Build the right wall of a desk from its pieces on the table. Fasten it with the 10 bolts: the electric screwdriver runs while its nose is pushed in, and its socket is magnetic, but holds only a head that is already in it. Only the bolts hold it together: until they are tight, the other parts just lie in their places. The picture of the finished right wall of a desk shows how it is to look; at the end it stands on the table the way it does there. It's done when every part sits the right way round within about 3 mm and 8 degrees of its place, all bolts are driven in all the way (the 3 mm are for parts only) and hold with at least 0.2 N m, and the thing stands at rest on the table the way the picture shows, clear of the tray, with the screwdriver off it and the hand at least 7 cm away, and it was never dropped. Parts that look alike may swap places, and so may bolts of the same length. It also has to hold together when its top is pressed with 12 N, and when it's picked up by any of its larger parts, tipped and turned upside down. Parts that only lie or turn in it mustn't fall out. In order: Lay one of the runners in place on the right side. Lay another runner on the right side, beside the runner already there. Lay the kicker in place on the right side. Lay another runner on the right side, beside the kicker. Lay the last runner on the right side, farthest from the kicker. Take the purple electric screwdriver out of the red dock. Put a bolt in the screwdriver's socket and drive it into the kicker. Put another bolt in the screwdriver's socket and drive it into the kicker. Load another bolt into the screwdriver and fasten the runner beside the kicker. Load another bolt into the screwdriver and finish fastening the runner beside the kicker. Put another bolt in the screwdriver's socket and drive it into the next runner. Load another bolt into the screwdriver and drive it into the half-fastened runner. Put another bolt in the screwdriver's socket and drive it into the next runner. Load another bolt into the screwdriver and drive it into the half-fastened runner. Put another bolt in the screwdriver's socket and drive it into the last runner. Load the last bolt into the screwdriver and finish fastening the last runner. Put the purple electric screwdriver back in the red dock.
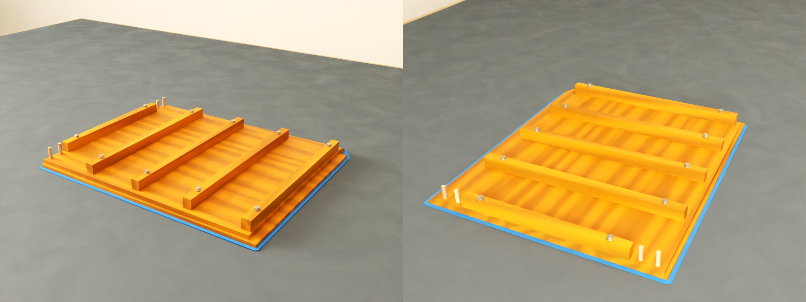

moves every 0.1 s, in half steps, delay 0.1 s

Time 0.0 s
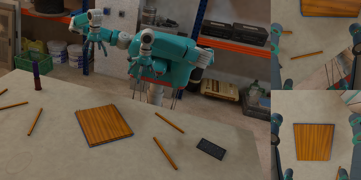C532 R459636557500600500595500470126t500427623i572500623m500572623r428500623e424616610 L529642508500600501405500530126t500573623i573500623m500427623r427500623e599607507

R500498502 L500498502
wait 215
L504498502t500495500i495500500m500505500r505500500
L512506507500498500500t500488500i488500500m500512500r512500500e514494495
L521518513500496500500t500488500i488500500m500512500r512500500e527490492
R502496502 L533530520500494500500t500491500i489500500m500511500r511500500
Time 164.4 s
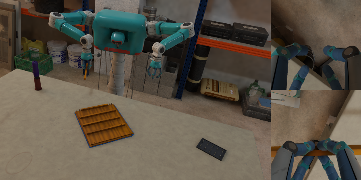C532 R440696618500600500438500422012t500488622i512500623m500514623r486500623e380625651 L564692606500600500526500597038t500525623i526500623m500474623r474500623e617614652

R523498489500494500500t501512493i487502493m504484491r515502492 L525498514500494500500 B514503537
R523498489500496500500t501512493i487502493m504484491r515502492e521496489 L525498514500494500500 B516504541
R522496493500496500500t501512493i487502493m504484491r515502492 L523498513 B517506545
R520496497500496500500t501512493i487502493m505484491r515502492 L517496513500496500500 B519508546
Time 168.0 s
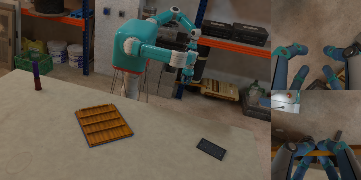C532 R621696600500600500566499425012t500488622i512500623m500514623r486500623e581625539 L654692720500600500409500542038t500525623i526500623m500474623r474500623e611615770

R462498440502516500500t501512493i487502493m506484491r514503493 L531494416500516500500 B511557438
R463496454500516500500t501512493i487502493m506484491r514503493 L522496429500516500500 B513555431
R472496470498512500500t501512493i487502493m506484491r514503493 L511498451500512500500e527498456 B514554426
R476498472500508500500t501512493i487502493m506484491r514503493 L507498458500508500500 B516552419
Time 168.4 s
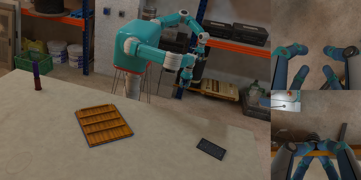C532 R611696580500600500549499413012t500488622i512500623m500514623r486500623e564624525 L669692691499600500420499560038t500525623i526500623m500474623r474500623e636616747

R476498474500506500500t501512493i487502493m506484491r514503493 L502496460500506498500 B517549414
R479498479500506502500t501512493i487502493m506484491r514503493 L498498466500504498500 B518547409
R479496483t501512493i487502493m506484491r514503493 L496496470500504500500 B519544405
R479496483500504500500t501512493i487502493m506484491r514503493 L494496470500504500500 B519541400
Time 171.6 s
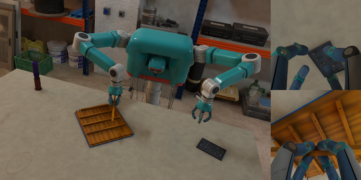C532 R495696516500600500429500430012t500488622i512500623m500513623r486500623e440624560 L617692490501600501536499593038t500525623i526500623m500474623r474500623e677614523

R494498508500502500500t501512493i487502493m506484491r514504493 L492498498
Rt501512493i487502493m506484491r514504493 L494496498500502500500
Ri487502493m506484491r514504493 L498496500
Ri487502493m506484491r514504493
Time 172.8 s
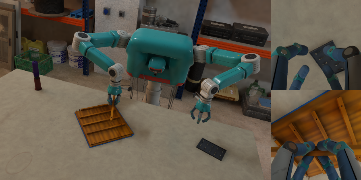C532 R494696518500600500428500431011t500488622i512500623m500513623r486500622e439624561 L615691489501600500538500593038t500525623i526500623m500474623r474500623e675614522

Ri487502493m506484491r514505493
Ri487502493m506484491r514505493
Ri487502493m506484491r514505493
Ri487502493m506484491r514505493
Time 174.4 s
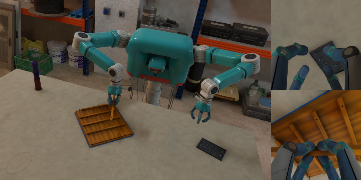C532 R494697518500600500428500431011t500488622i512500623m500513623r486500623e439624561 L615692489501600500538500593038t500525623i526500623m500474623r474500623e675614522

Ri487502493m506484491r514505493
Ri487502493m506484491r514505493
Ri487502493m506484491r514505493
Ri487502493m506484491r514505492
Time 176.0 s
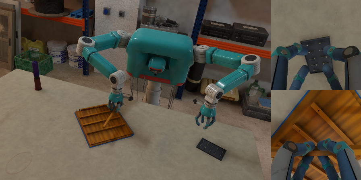C532 R498702502499600501406500467012t500488622i512500623m500513623r486500623e451630551 L624697481503600498493502600038t500525623i526500623m500474623r474500623e677617523

R518526431498558500500i487502493m506484491r514506493 L538518468494440498500e500504500
R520524431498558500500i487502493m506484491r514506493 L538520468492440498500
R518522435498554502500i487502493m506484491r514506493 L536518470492442500500
R518524441498548502500i487502493m506484491r514506493 L536516472494444500500
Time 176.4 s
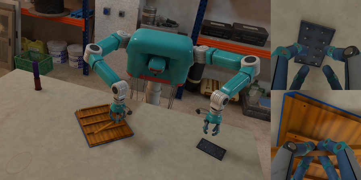C532 R502708487500600501400500510012t500488622i512500623m500513623r486500623e464637543 L632702474506600495450507586038t500525623i526500623m500474623r474500623e677619523

R515528457500536500500i487502493m506484491r514506493 L529514478494454500500
R508528474500520500500i487502494m506484492r514506493 L519510483494468500500
R503522490498508500500i487502494m506484492r514506493 L511502491496482500500
R500518498i487502493m506484491r514506493 L506498498
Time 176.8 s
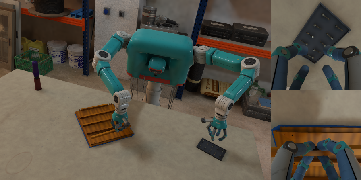C532 R505715479499600501405499532012t500488622i512500623m500513623r486500623e473642540 L638705469508599494426510567038t500525623i526500623m500474623r474500623e677621522

R500510500i487502493m506484491r514506493
Ri487502493m506484491r514506493
Ri488502494m506484491r514506493
Ri488502494m506484491r514506493
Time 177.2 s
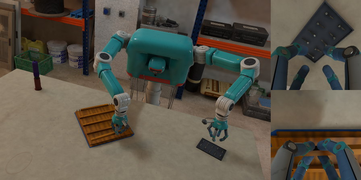C532 R505717478500600501405499532012t500488622i512500623m500513623r486500623e473643540 L638705469508599493425511566038t500525623i526500623m500474623r474500623e677621522

Ri488502494m506484491r514506493
Ri488502494m506484491r514506493
Ri488502494m506484491r514506493
Ri488502494m506484491r514506493
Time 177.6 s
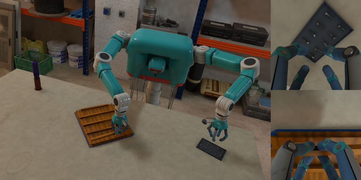C532 R505717478500600500405499532011t500488622i512500623m500513623r486500623e473643540 L638705469508599493425511566038t500525623i526500623m500474623r474500623e677621522

Ri488502494m506484491r514506493
Ri488502493m506484491r514506493
Ri488502493m506484491r514506493
Ri488502494m506484491r514506493
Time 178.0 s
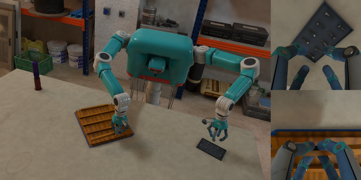C532 R505717478500600500405499532011t500488622i512500623m500513623r486500623e473643540 L638705469508599493425511566038t500525623i526500623m500474623r474500623e677621522

Ri488502494m506484491r514506493
Ri488502494m506484491r514506493
Ri487502493m506484491r514506493
Ri487502493m506484491r514506493
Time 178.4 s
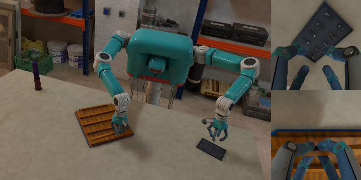C532 R505717478500600500405499532011t500488622i512500623m500513623r486500623e473643540 L638705469508599493425511566038t500525623i526500623m500474623r474500623e677621522

Ri487502493m506484491r514506493
Ri487502494m506484491r514506493
Ri487502494m506484491r514506493
Ri487502494m506484491r514506493
Ri488502493m506484491r514506493
Ri488502493m506484491r514506493
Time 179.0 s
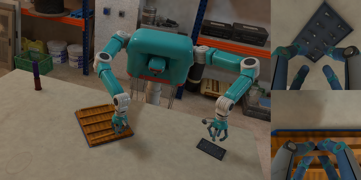C532 R505717478500600500405499532012t500488622i512500623m500513623r486500623e473643540 L638705469508599493425511566038t500525623i526500623m500474623r474500623e677621522

Ri488502494m506484491r514506493
Ri488502494m506484491r514506493
Ri488502494m506484491r514506493
Ri487502493m506484491r514506493
Ri487502493m506484491r514506493
Ri487502493m506484491r514506493
R500498502i487502493m506484491r514506493
R500502502500500502500i488502494m506484491r514506493
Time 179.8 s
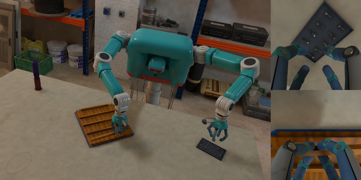C532 R505717478500600500405499532011t500488622i512500623m500513623r486500623e473643540 L638705469508599493425511566038t500525623i526500623m500474623r474500623e677621522

R500508500500502502500i488502494m506484491r513506493
R502512500500502502500i487502493m506484491r513506493
R502516500500502504500i487502493m506484491r513506493
R500516500i487502493m506484491r513506493
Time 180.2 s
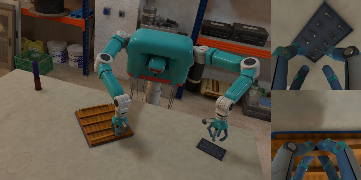C532 R505720478497600500406497533011t500488622i512500623m500513623r486500623e475645540 L638705469508599493425511566038t500525623i526500623m500474623r474500623e677621522

R502514502i488502493m506484491r513506493
R500508502498502500500i488502494m506484491r513506493
R500506502i488502494m506484491r513506493
Ri488502494m506484491r513506493
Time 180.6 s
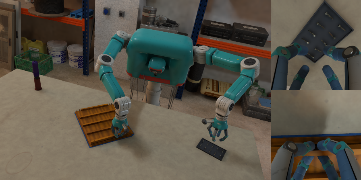C532 R505723478497600500406497534011t500488622i512500623m500513623r486500623e476646540 L638705469508599493425511566038t500525623i526500623m500474623r474500623e677621522

R500500502i487502493m506484491r513506493
Ri488502494m506484491r513506493
Ri488502494m506484491r513506493
Ri488502494m506484491r513506493
Ri488502494m506484491r513506493
Ri488502494m506484491r513506493
Ri488502494m506484491r513506493
Ri488502494m506484491r513506493
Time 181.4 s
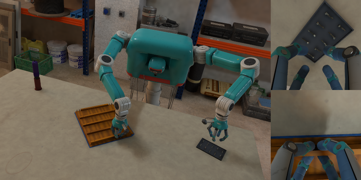C532 R505723478497600500406497534011t500488622i512500623m500513623r486500623e476647540 L638705469508599493425511566038t500525623i526500623m500474623r474500623e677621522

Ri488502494m506484491r513506493
Ri488502494m506484491r513506493
Ri488502494m506484491r513506493
Ri488502494m506484491r513506493
Ri488502494m506484491r513506493
Ri488502494m506484491r513506493
Ri488502494m506484491r513506493
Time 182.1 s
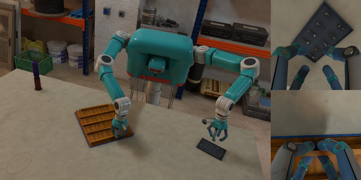C532 R505723478497600500406497534011t500488622i512500623m500513623r486500623e476647540 L638705469508599493425511566038t500525623i526500623m500474623r474500623e677621522

Ri488502494m506484491r513506493
Ri488502494m506484491r513506493
Ri488502494m506484491r513506493
Ri488502494m506484491r513506493
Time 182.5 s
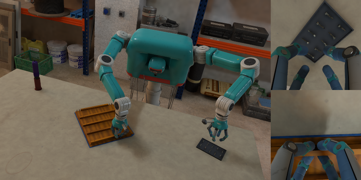C532 R505723478497600500406497534011t500488622i512500623m500513623r486500623e476647540 L638705469508599493425511566038t500525623i526500623m500474623r474500623e677621522

Ri488502494m506484491r513506493
Ri488502494m506484491r513506493
Ri488502494m506484491r513506493
Ri488502494m506484491r513506493
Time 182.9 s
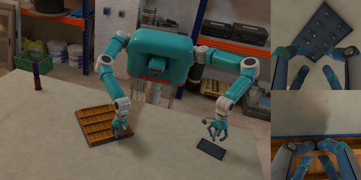C532 R505723478497600500406497534011t500488622i512500623m500513623r486500623e476647540 L638705469508599493425511566038t500525623i526500623m500474623r474500623e677621522

Ri488502494m506484491r513506493
Ri488502494m506484491r513506494
Ri488502494m506484491r513506494
Ri488502494m506484491r513506494
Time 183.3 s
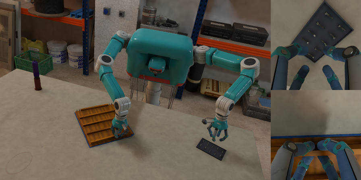C532 R505723478497600500406497534011t500488622i512500623m500513623r486500623e476647540 L638705469508599493425511566038t500525623i526500623m500474623r474500623e677621522

Ri488502494m506484491r513506493
Ri488502494m506484491r513506493
Ri488502494m506484491r513506493
Ri488502494m506484491r513506493
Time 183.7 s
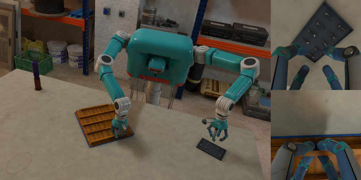C532 R505723478497600500406497534011t500488622i512500623m500513623r486500623e476647540 L638705469508599493425511566038t500525623i526500623m500474623r474500623e677621522

Ri488502494m506484491r513506493
Ri488502494m506484491r513506493
Ri488502494m506484491r513506493
Ri488502494m506484491r513506493
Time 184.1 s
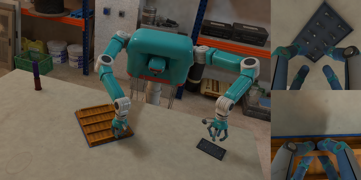C532 R505723478497600500406497534011t500488622i512500623m500513623r486500623e476647540 L638705469508599493425511566038t500525623i526500623m500474623r474500623e677621522

Ri488502494m506484491r513506493
Ri488502494m506484491r513506493
Ri488502494m506484491r513506493
Ri488502494m506484491r513506493
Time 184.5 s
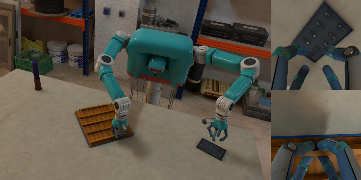C532 R505723478497600500406497534011t500488622i512500623m500513623r486500623e476647540 L638705469508599493425511566038t500525623i526500623m500474623r474500623e677621522

Rt500506497i493501497m503491496r508503497
Rt500501500i499500500m500499500r501500500
Rt500499500i501500500m500501500r499500500
Rt500498500i503500500m500502500r497500500
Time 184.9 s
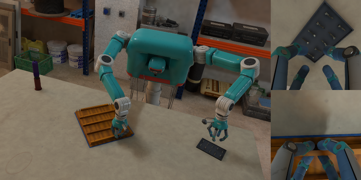C532 R505723478497600500406497534014t500487623i513500623m500514624r485500623e476647540 L638705469508599493425511566038t500525623i526500623m500474623r474500623e677621522

Rt500497499i504500499m500503499r496500499
Rt500493500i508500500m500507500r493500500
Rt500489500i511500500m500510500r490500500
Ri508500500r493500500
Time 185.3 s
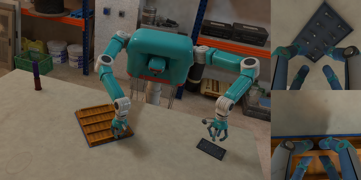C532 R505723478497600500406497534024t500482623i519500623m500519623r480500623e476647540 L638705469508599493425511566038t500525623i526500623m500474623r474500623e677621522

Ri505500500r494500501
hold
hold
hold
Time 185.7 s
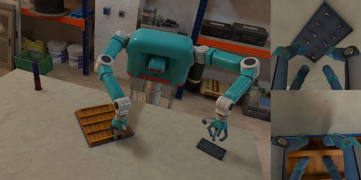C532 R505723478497600500406497534038t500475623i525500623m500526623r475500623e476647540 L638705469508599493425511566038t500525623i526500623m500474623r474500623e677621522

R500488502
R500470504
R496450504t500492500i508500500m500508500r492500500
R490440507t500484500i516500500m500516500r484500500
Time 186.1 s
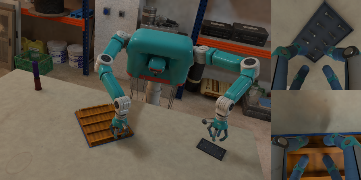C532 R505719478497600500406497534038t500474623i526500623m500526623r473500623e474643540 L638705469508599493425511566038t500525623i526500623m500474623r474500623e677621522

R477436517500504500500t500481500i520500500m500519500r481500500
R462436530500506500500
R447434541500508500500t500493500e430448530
R437434548500510500500
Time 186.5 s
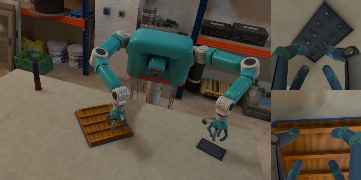C532 R498706483497600499407497537076t500455623i545500623m500544624r455500624e461633545 L638705469508599494425510566038t500525623i526500623m500474623r474500623e677620522

R433436550500510498500i501500500 L500498502
R437446548502510498500
R439446546502510500500
R437452548500510500500m500501500
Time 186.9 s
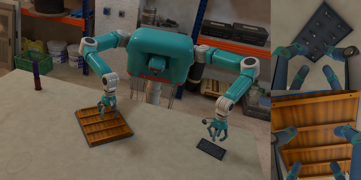C532 R484694493498600500410498544079t500454623i546500623m500546623r453500623e446624555 L638705469508599494425510566038t500525623i526500623m500474623r474500623e677620522

R433454550500510500500
R429454554502512500500
R428456556502512500500
R426460560500512500500
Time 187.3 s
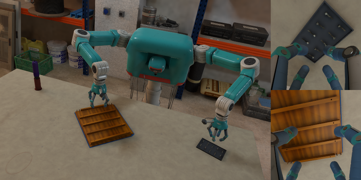C532 R469684504498600500414498551080t500453623i547500623m500547623r453500623e434618568 L638705469508599494425510566038t500525623i526500623m500474623r474500623e677620522

R422462565500512498500
R420464565500512498500
R418466563500512500500
R416466561500514500500e475478579
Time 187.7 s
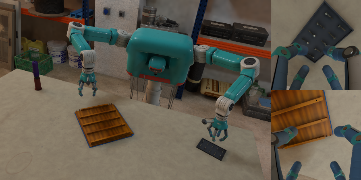C532 R452676517498600499419499559080t500453623i547500623m500547623r453500623e425614587 L638705469508599493425511566038t500525623i526500623m500474623r474500623e677620522

R416468561500514500500
R416468559500512500500
R416468561502512500500
R418468561502514500500
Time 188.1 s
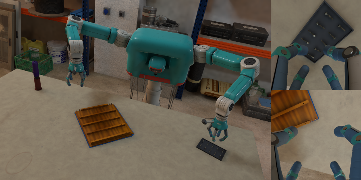C532 R433670530499600500425499567080t500453623i547500623m500547623r453500623e421611603 L638705469508599494425511566038t500525623i526500623m500474623r474500623e677620522

R420470561500514500500
R420470563500512500500
R420470563500512500500
R416470565500514500500
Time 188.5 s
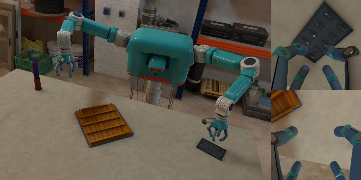C532 R416664543499600500432499574080t500453623i547500623m500547623r453500623e421609617 L638705469508599493425511566038t500525623i526500623m500474623r474500623e677620522

R414474567500514500500
R414478565500514500500
R414482563500512500500
R418488559500512500500
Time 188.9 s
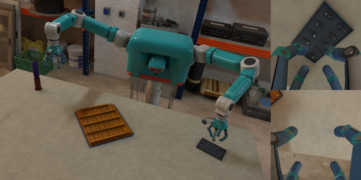C532 R397660557499600500440500580080t500453623i547500623m500547623r453500623e422609626 L638705469508599493425511566038t500525623i526500623m500474623r474500623e677620522

R422494555500512500500
R427498554500512500500
R429504552500512500500
R429510554500512500500
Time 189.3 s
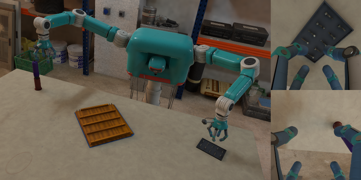C532 R380659569500600500448500585080t500453623i547500623m500547623r453500623e422609628 L638705469508599493425511566038t500525623i526500623m500474623r474500623e677620522

R427512554500510500500
R427512554502510502500
R437510550502510502500
R456506537500508500500
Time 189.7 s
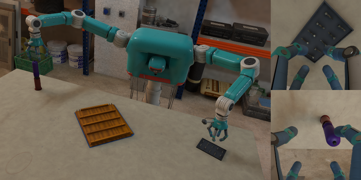C532 R364662580500600500455500589080t500453623i547500623m500547623r453500623e421611624 L638705469508599493425511566038t500525623i526500623m500474623r474500623e677620522

R477502521500504500500
R492500507
R498498502
hold
